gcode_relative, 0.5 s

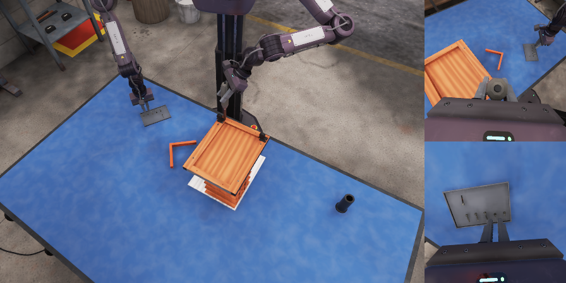R 326 -368 36, 0 1 -100, 56 -83 -1, 10. L 418 65 321, 30 -51 -80, -87 -50 -1, 29. Base. Camera 1208 247 1186, -54 -16 -83, -23 97 -4

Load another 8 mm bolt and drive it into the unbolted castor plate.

T1 G91 G1 X0.0 Y-0.1 Z-19.8
T2 G91 G1 X0.0 Y0.0 Z0.0 A0.0 B0.0 C0.0 S0.1
